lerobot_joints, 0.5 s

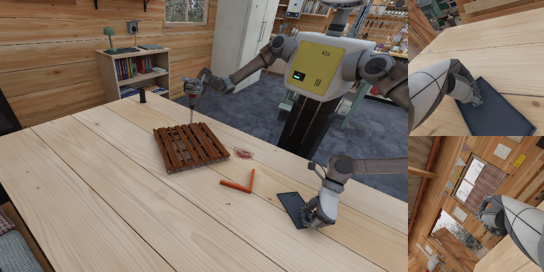R joints 28 33 -14 102 120 -22 16, 691 -104 346, 1 98 21, 96 -7 28, 0, tips 25 84 119, 25 83 97, 6 39 68, -12 34 64. L joints 21 70 -62 115 13 -62 128, 552 392 6, 18 -27 -95, -66 -74 9, 0, tips 19 -44 123, 20 -57 124, 7 -47 74, -11 -44 66. Torso joints 729. Base. Camera 1104 475 605, -50 -65 -57, -83 55 9
{"right_j1.pos": 27.5, "right_j2.pos": 33.2, "right_j3.pos": -14.0, "right_j4.pos": 101.9, "right_j5.pos": 120.0, "right_j6.pos": -21.9, "right_j7.pos": 16.4, "right_grip.pos": 0, "right_thumb_x.pos": 25.3, "right_thumb_y.pos": 83.6, "right_thumb_z.pos": 119.3, "right_index_x.pos": 25.5, "right_index_y.pos": 82.6, "right_index_z.pos": 97.4, "right_middle_x.pos": 5.9, "right_middle_y.pos": 39.2, "right_middle_z.pos": 68.1, "right_ring_x.pos": -11.9, "right_ring_y.pos": 34.1, "right_ring_z.pos": 63.7, "left_j1.pos": 21.5, "left_j2.pos": 69.8, "left_j3.pos": -61.5, "left_j4.pos": 115.5, "left_j5.pos": 12.9, "left_j6.pos": -62.4, "left_j7.pos": 127.7, "left_grip.pos": 0, "left_thumb_x.pos": 18.6, "left_thumb_y.pos": -44.3, "left_thumb_z.pos": 122.7, "left_index_x.pos": 19.6, "left_index_y.pos": -57.0, "left_index_z.pos": 123.6, "left_middle_x.pos": 6.5, "left_middle_y.pos": -46.9, "left_middle_z.pos": 74.4, "left_ring_x.pos": -10.9, "left_ring_y.pos": -44.4, "left_ring_z.pos": 66.0, "t1.pos": 729.4, "forward.pos": 0.0, "left.pos": 0.0, "turn_left.pos": 0.0}

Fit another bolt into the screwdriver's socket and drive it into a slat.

{"right_j1.pos": 27.7, "right_j2.pos": 33.5, "right_j3.pos": -14.3, "right_j4.pos": 102.0, "right_j5.pos": 119.8, "right_j6.pos": -21.7, "right_j7.pos": 16.6, "right_grip.pos": 0, "right_thumb_x.pos": 28.2, "right_thumb_y.pos": 96.1, "right_thumb_z.pos": 108.9, "right_index_x.pos": 25.2, "right_index_y.pos": 76.9, "right_index_z.pos": 95.7, "right_middle_x.pos": 6.0, "right_middle_y.pos": 41.0, "right_middle_z.pos": 64.7, "right_ring_x.pos": -12.3, "right_ring_y.pos": 36.7, "right_ring_z.pos": 61.0, "left_j1.pos": 21.4, "left_j2.pos": 69.8, "left_j3.pos": -61.5, "left_j4.pos": 115.4, "left_j5.pos": 12.8, "left_j6.pos": -62.4, "left_j7.pos": 127.7, "left_grip.pos": 1, "left_thumb_x.pos": 17.3, "left_thumb_y.pos": -38.3, "left_thumb_z.pos": 122.6, "left_index_x.pos": 18.7, "left_index_y.pos": -62.4, "left_index_z.pos": 123.5, "left_middle_x.pos": 6.5, "left_middle_y.pos": -47.0, "left_middle_z.pos": 76.5, "left_ring_x.pos": -10.9, "left_ring_y.pos": -43.4, "left_ring_z.pos": 70.0, "t1.pos": 729.5, "forward.pos": 0.0, "left.pos": 0.0, "turn_left.pos": 0.0}
